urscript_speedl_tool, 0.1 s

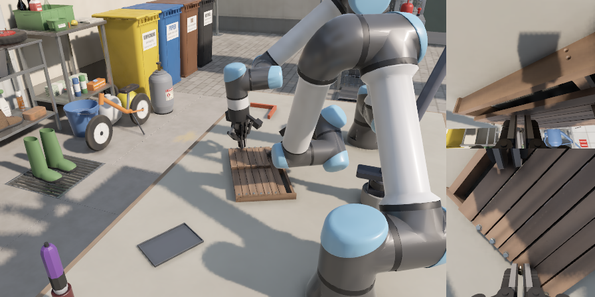R 61 637 1257, 10 99 9, -66 13 -74, 6. L 169 643 1179, -58 68 45, -61 1 -80, 8. Camera 1454, -1 47 88, 100 2 0

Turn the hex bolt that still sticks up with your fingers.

speedl(in_tool([0.000, 0.000, 0.000, 0.00, 0.00, 0.00]), a=5) # right
rq_move(255) # right
speedl(in_tool([0.000, 0.000, 0.000, 0.00, 0.00, 0.00]), a=5) # left
rq_move(230) # left
